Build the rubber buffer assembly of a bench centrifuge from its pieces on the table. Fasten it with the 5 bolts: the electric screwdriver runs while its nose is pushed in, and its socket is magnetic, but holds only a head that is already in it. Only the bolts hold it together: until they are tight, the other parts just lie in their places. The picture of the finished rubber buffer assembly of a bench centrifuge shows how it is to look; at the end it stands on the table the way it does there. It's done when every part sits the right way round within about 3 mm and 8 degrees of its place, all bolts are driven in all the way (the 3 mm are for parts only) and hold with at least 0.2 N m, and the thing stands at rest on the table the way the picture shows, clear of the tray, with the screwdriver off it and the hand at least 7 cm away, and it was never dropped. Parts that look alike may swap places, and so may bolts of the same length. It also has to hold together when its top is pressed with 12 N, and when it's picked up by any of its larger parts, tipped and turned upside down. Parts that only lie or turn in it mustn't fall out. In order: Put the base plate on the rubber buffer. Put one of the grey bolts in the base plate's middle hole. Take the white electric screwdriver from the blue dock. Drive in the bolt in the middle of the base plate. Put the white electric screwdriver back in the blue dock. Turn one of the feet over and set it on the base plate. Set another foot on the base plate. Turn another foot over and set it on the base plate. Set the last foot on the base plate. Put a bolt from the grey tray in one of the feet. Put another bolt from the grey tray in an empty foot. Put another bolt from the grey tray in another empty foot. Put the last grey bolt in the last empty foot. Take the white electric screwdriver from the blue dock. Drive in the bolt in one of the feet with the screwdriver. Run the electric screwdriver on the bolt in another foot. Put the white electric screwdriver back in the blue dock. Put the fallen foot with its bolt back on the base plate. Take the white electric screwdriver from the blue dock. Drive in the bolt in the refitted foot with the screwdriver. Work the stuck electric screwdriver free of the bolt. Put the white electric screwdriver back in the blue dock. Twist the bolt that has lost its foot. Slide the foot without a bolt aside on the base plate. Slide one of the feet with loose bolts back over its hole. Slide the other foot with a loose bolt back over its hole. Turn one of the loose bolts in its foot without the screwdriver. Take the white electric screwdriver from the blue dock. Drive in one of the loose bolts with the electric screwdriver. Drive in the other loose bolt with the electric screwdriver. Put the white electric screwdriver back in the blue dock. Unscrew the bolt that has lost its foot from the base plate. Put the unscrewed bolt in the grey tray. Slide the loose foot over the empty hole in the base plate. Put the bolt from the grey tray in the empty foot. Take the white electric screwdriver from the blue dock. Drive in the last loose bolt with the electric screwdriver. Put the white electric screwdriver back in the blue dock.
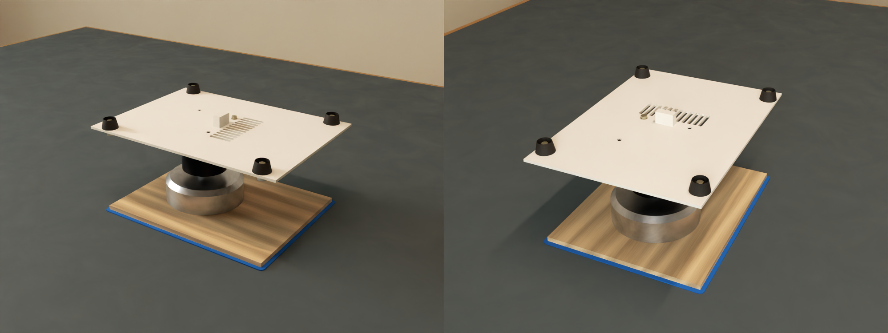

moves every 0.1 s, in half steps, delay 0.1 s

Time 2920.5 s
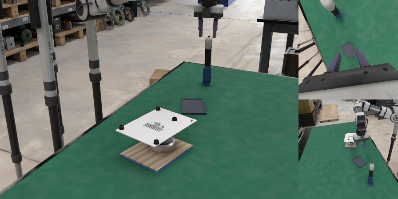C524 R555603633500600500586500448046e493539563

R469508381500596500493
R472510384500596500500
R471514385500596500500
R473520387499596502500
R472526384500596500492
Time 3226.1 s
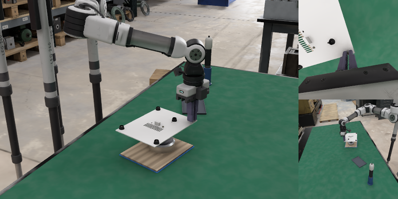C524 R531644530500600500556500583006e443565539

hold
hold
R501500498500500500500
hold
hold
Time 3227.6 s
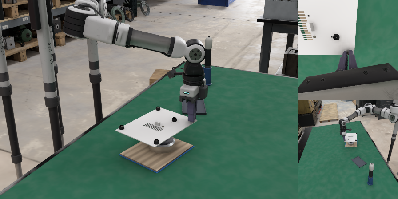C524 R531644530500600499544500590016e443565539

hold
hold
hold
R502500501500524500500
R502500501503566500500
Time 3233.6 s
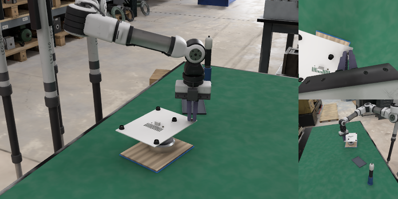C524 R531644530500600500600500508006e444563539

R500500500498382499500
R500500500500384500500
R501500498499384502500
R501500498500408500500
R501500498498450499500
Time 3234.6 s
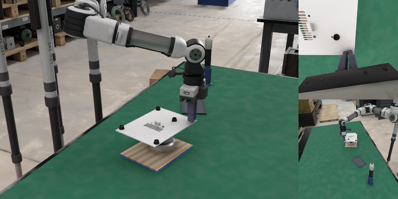C524 R531644530500600500544500590006e444565539

hold
hold
R501500498500500500514
R501500498500500500506
hold
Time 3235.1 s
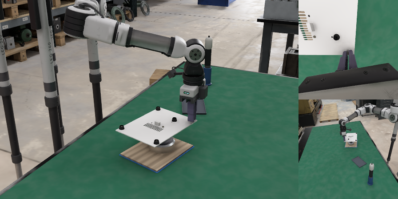C524 R531644530500600500544500590006e444565539

R501500498498502499500
hold
hold
R499500502500504500500
R500500500500536500500
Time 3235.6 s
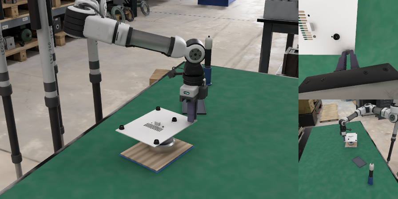C524 R531644530501600499545500589012e443565539

R500500500500578500500
R500500500501608498500
R502500501501616498500
R501500498501618498500e503502500
R503500500502616501500
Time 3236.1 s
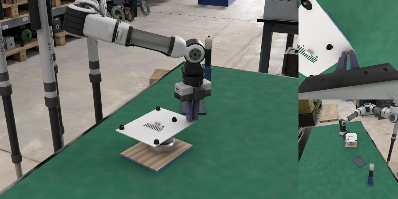C524 R532644530501600499597500526012e444564539

R500500500502616501500
R500500500500616500500
R500500500501618498500
R500500500501618498500
R500500500500618500500
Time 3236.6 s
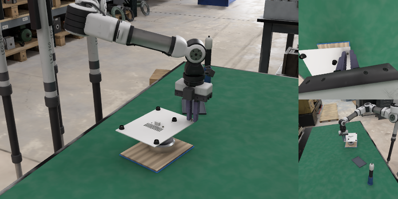C524 R532644530500600500573500432012e444563539

R500500500500616500500
R500500500500616500500
R498500499501616498500
R500500500501616498500
R500502500500616500500
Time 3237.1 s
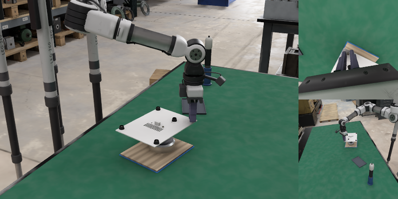C524 R532644530501600500482501402012e445560539

R502502501500618500500
R502500501500618500500
R499498502501616498500
R499500502501616498500
R498500499502616501500
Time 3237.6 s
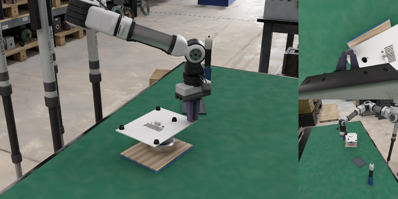C524 R531644530502600500407501462012e446557540

R500500500502616501500
R500498500500616500500e503490502
R499500502500618500500
R499498502501618498500
R500498500501614498500
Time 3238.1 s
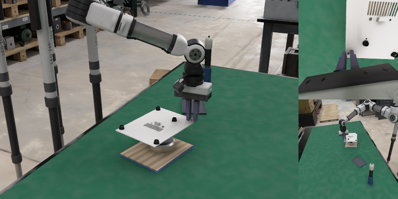C524 R531644530501600500419501559012e447554540

R498500499500580500500
R500502500500538500488
hold
hold
hold
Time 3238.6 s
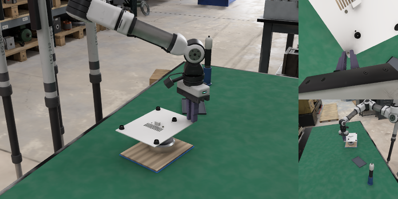C524 R531644530501600499445501584006e447552541

hold
hold
R500498500502496501500
R500498500500464500500
R500498500500422500500
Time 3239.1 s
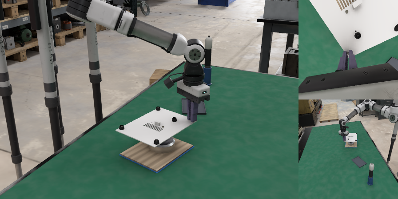C524 R531644530501600500438501579006e447553541

R500498500500392500500
R500498500499384502500
R500498500497382500500
R500498500498384499500
R500498500500384500500
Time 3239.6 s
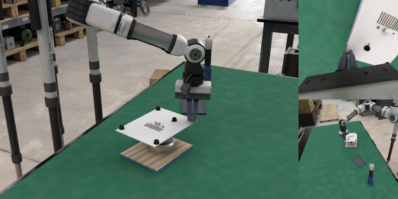C524 R531644530501600500400501494006e446556540

R498498499500384500500
R498500499500382500500
R498500499498382499500
R500500497498384499500
R501498498499384502500
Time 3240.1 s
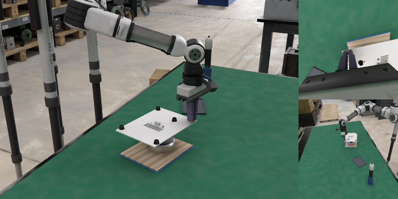C524 R531644530501600500452501412006e445559540

R501498498499384502500
R501498498498382499500
R501498498498384499500
R501498498498384499500
R503498500500384500500
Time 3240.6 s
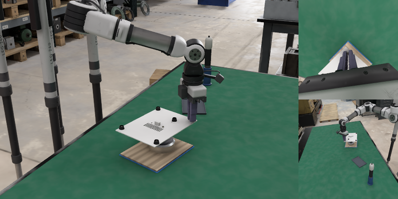C524 R531644530500600500548500412006e444561539

R503498500500382500500
R503498500498382499500
R500498500498382499500
R500498500498384499500
R500500500500384500500
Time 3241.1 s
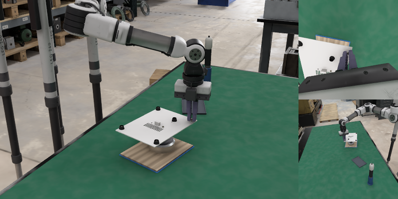C524 R531644530500600500600500494006e444563539

R502500501500384500500
R500500500500382500500
R500500500498382499500
R500500500497386500500
R500500500499420502500
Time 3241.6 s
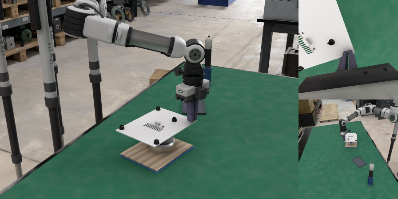C524 R531644530501600499558500581006e443565539

R500500500500462500500
hold
R500500500500500500500
hold
hold
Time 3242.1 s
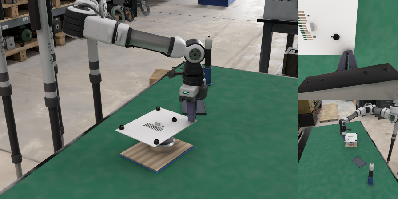C524 R531644530501600499544500590006e443565539

hold
hold
hold
R500500500500500500514
R500500500500500500506
hold
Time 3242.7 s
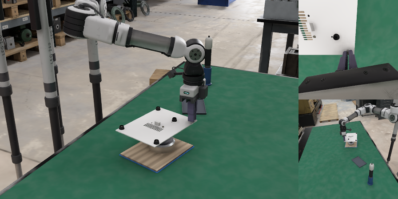C524 R531644530501600500544500590006e443565539

hold
hold
hold
R500500500500506500500
R500500500500540500500
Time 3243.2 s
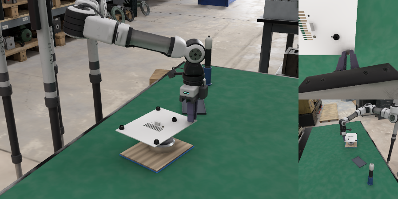C524 R531644530501600500545500589012e443565539

R500500500500582500500
R500500500500610500500
R500500500501616498500e500502500
R500500500501616498500
R500500500501616498500
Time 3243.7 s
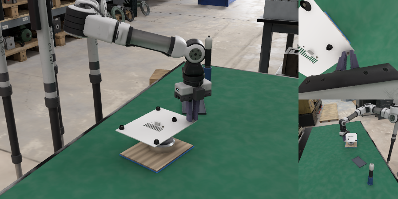C524 R532644530500600500597500524012e443564539

R503498500500618500500
R502500501502618501500
R500500500501616498500
R498500499501616498500
R498498499500616500500
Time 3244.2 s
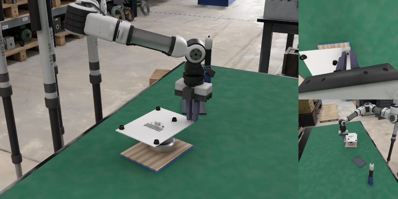C524 R532644530501600500572500431012e444562539

R500500500502618501500
R500500500500616500500
R498500499501616498500e498496499
R498500499501616498500
R498500499500618500500
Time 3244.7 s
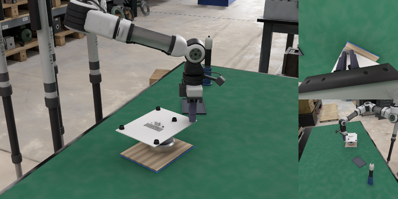C524 R531644529501600501480501402012e444560539

R500502500500618500500
R502500501500616500500
R500500500501616498500
R500498500500616500500
R498500499500618500500
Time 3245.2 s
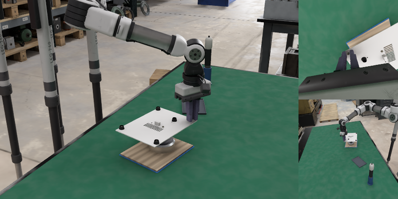C524 R531644530501600500407501464012e445557540

R500502500500618500500
R500502500501616498500
R502500501501616498500
R502500501503616500500
R500500503502612501500
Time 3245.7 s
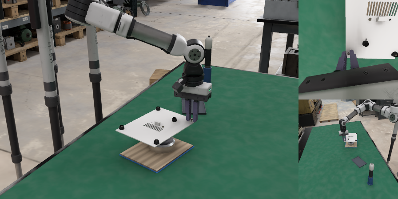C524 R531644530501600500420501560012e447554540

R499500502500576500500
R500500500500534500488
hold
hold
hold
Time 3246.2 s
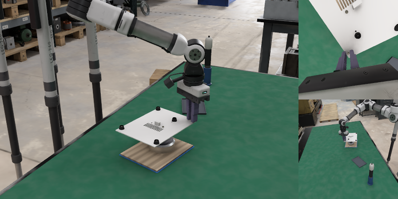C524 R531644530501600500445500583006e448553541

hold
hold
R500500500500496500500
R500498500498460499500
R501498498498418499500
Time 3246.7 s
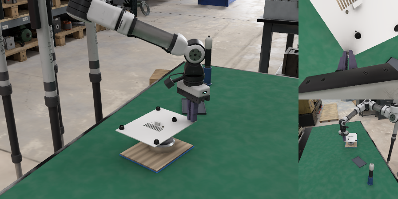C524 R531644530501600500437501578006e447553541

R501498498500390500500
R501498498499384502500e494522498
R501500498498382499500
R500500500498384499500
R501500498498384499500
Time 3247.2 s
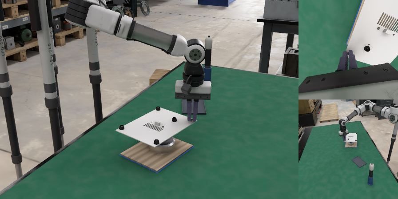C524 R531644530501600500400501492006e446557540

R501498498497384500500
R501498498500382500500
R501498498500382500500
R501498498498384499500
R501498498498384499500
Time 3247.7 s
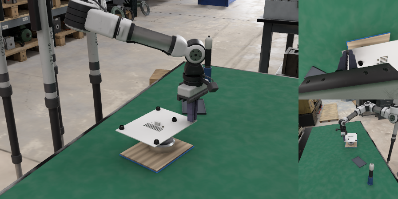C524 R531644530500600501454501411006e445560539

R501498498498384499500
R501498498498384499500
R501498498498384499500
R501498498500382500500
R501498498500382500500
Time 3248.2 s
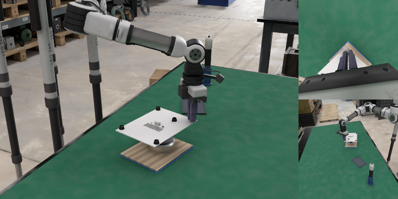C524 R531644530500600501550500414006e444562539

R501498498498384499500
R501498498498384499500
R501498498498384499500
R501498498498382499500
R501498498498382499500
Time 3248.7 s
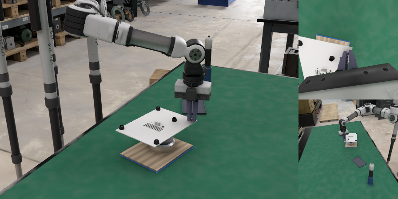C524 R531644530500600500600500496006e444564539

R501498498497382500500
R503498500497384500500
R503498500500384500500
R501498498500388500500
R501498498498424499500
